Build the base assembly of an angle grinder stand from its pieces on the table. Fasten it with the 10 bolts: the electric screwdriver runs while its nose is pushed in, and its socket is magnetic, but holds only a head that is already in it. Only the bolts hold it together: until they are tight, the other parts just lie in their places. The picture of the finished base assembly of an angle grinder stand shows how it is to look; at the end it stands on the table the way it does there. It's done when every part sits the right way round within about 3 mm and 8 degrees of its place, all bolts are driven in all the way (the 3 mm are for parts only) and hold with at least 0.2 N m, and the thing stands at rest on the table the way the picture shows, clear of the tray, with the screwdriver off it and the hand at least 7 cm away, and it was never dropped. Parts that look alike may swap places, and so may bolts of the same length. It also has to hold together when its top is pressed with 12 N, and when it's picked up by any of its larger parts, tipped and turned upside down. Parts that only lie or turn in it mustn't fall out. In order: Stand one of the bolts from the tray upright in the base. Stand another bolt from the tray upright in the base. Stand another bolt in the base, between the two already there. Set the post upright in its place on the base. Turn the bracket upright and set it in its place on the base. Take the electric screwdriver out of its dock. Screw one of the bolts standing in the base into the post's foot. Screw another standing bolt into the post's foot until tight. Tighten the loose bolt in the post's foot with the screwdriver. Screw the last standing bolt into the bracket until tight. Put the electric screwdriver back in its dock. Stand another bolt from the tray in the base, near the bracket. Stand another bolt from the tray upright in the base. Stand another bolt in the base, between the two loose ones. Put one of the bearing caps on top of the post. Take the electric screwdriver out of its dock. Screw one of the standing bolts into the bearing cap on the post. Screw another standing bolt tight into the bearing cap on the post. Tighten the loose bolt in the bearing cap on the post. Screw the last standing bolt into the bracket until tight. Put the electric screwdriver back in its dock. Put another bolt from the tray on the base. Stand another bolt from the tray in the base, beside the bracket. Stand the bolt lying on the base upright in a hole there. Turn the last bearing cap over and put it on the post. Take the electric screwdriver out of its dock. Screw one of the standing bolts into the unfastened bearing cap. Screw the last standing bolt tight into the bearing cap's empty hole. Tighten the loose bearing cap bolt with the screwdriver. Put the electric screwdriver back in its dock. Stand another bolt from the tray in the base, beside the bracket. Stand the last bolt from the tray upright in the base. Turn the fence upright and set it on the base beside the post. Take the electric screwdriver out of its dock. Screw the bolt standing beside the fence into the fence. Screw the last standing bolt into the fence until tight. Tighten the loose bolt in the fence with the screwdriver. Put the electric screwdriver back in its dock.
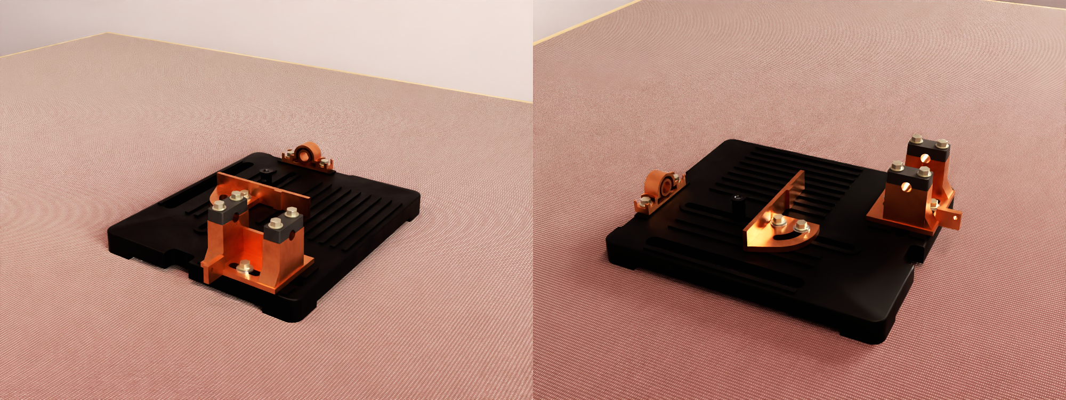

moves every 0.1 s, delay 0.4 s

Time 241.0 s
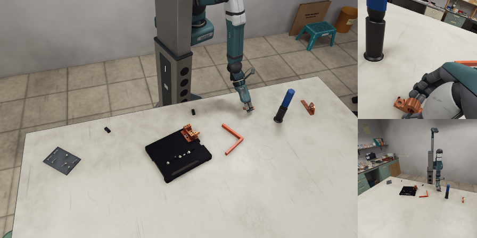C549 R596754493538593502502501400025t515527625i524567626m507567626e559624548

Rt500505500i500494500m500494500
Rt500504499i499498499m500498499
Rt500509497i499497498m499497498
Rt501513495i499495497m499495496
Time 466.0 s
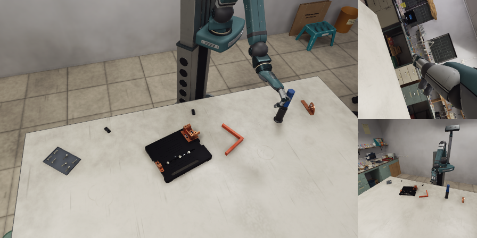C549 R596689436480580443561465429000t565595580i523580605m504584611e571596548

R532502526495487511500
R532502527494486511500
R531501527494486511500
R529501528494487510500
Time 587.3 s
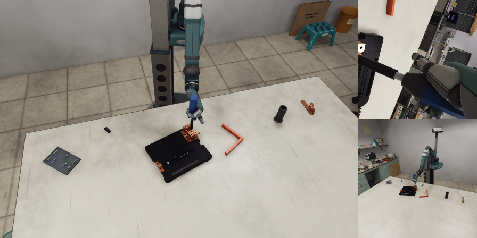C549 R505711430441544432575500434000t567596578i521534582m504531572e514614536

R472502466500504500500
R470507468500504499500
R470508468500504499500
R471509468500504499500
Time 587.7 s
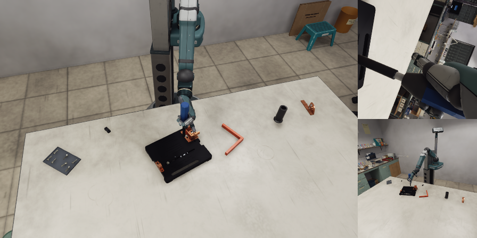C549 R494707415438545436571499430000t567596578i521534582m504531572e509622531

R476512472500503499500
R483517479500502500500
R491520488500501500500
R497523495
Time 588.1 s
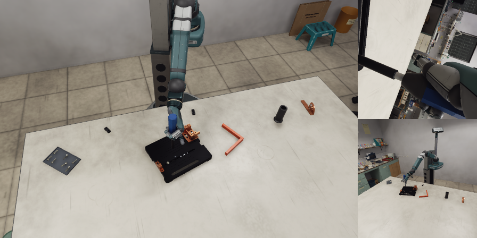C549 R481710401434545440567499426000t567596578i521534582m504531572e504635524

R501520499
R502514500
R502507500
R502502500
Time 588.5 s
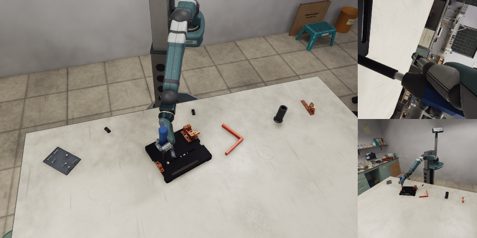C549 R474718394432545442565499424000t567596578i521534582m504531572e502647520

hold
hold
hold
hold
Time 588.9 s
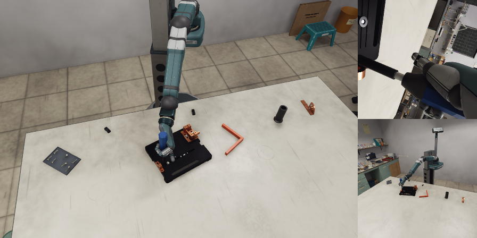C549 R474723394432545442565499424000t567596578i521534582m504531572e502650519

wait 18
R500502501
R500506501
R501507501
R503505502
R506502504500499499500
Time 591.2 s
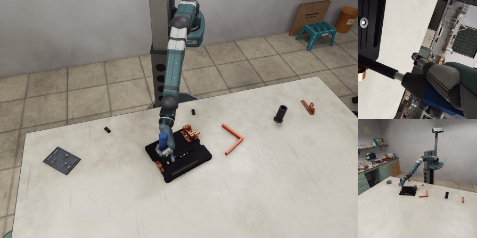C549 R474724394432545442565499424000t567596578i521534582m504531572e502651519

R508499505
R509498505
R509499505
R508498505501499500500
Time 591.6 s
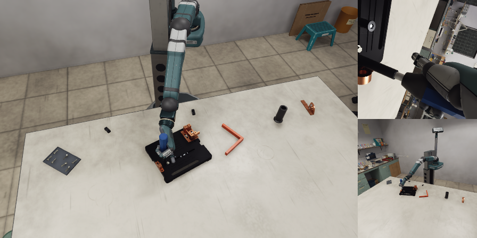C549 R476726395433545441565499424000t567596578i521534582m504531572e502652519

R508496504
R506494503
R505493503500500499500
R505493503
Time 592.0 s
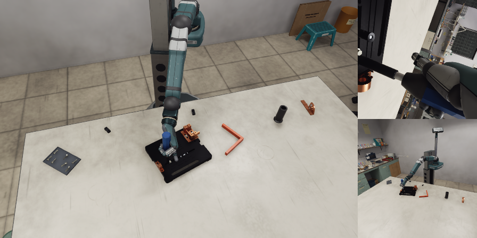C549 R479726396433545440566499425000t567596578i521534582m504531572e503649520

R505494503500499500500
R504497502
hold
R500499501501500499500
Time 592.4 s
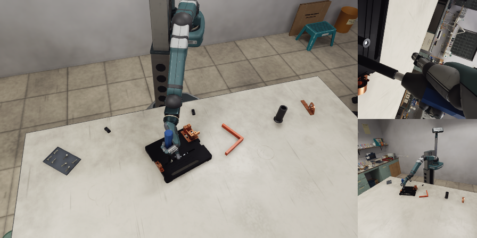C549 R481724397434545440567498426000t567596578i521534582m504531572e504646520

hold
hold
R501499500
hold
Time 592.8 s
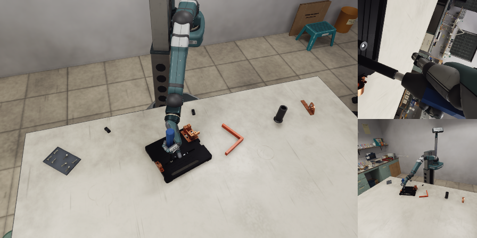C549 R481724398434545439567499426000t567596578i521534582m504531572e505645521

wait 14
R501499501
R502500502
R502502502
R502503502
R502503501
R502503501
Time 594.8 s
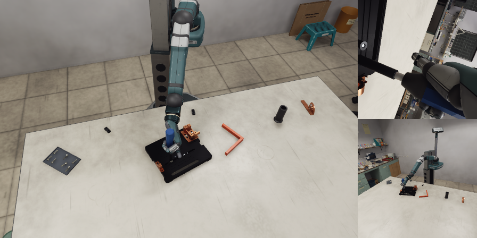C549 R481724398434545440567499426000t567596578i521534582m504531572e505645521

R501503500
R500503500
R499504500
R499505500
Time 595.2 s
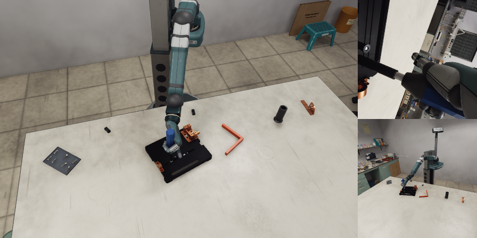C549 R482725398434545439567499426000t567596578i521534582m504531572e505645520

R499505500
hold
hold
R500500500
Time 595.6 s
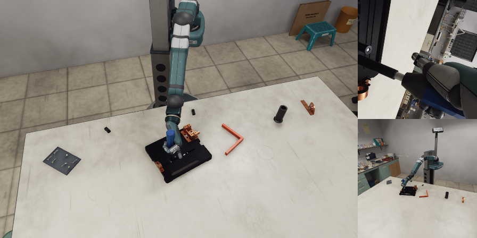C549 R482726398434545440567499426000t567596578i521534582m504531572e505646520

R500498501
hold
hold
hold
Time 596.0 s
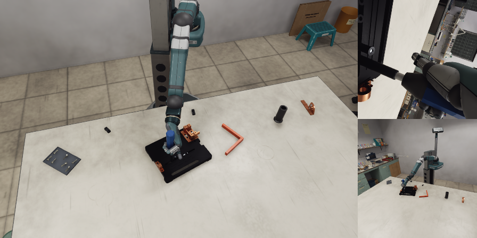C549 R482727398434546440567499426000t566596578i521534582m504531572e505647520

hold
hold
hold
hold
hold
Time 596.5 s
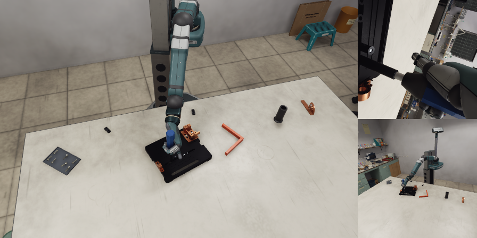C549 R482727398434545440567499426000t567596578i521534582m504531572e505646520

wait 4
R501498500
R501495500
R501490501
R500485501
R500482501
R500480500
R501482501
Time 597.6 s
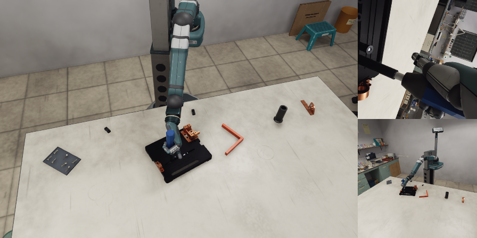C549 R482725398434545440567499426000t567596578i521534582m504531572e505645520

hold
R500496500
R500499500
hold
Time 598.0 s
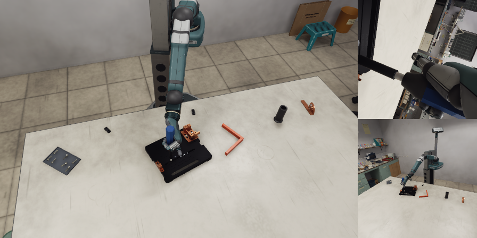C549 R482718398434545439567499426000t567596578i521534582m504531572e505640522

hold
hold
hold
hold
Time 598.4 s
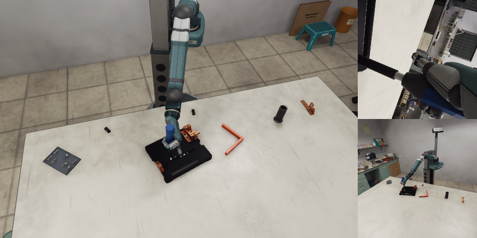C549 R482717398434545440567499426000t567596578i521534582m504531572e505640522

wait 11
R501498500
R501495501
R501489501
R500481500
R500474500
R501470500
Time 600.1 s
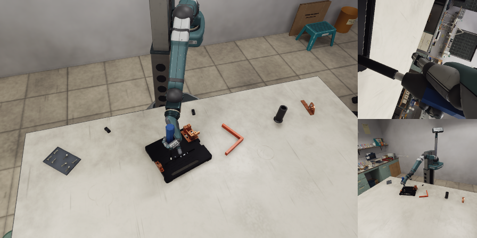C549 R482717398434545440567499426000t567596578i521534582m504531572e505639522

R501470501
R501476501
R500485501
R500492500
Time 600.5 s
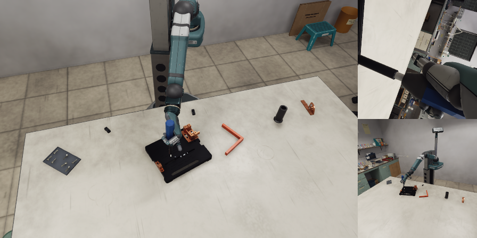C549 R482707398434545439567499426000t567596578i521534582m504531572e505634525

hold
hold
hold
hold
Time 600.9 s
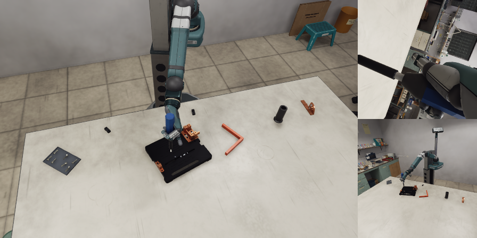C549 R482701398434545440567499426000t567596578i521534582m504531572e505630526

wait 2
R499499501 B500500494
R488499501500502500500 B500500479
R470499503500504500500 B500500460
R455499506501506499500 B500500448
R458499509501506499500 B500500445
R477498507 B500500454
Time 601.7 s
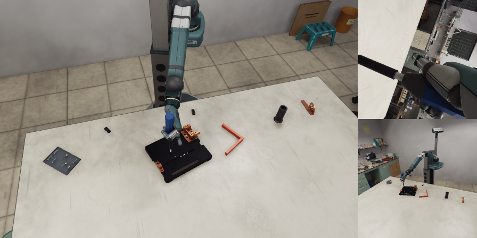C549 R476701399432545441565499424000t567596578i521534582m504531572e503630526

R503498500500500500500 B500500471
R529498491500496500500
R543499487500494500500
R540499489500494500500
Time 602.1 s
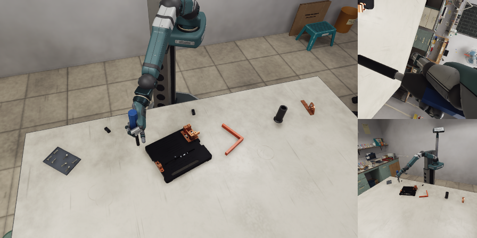C549 R435701408422545457548499412000t567596578i521534582m504531572e486631528

R526499494
R512499497500498499500
R506499499
hold
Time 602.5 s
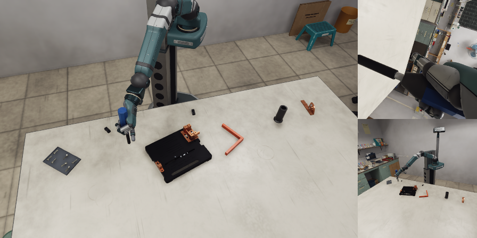C549 R440701406423545454550499414000t567596578i521534582m504531572e490630527

hold
hold
hold
hold
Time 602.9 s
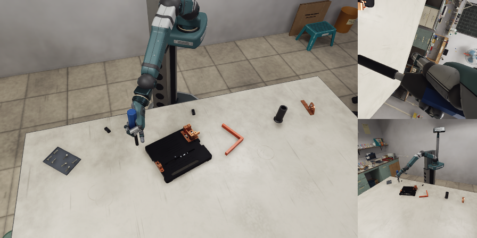C549 R445701405424545452553499415000t567596578i521534582m504531572e491630527

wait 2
R503500499
R509503496500499499500
R517506489501497500500
R526509482501496500500
R533511477501495499500
R537512475500494499500
R539512475500494500500
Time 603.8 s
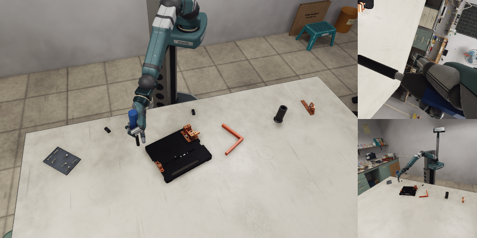C549 R448702403425545451554499416000t567596578i521534582m504531572e492632525

R539514477500494500500
R533515481500495499500
R525516486500496499500
R515514491
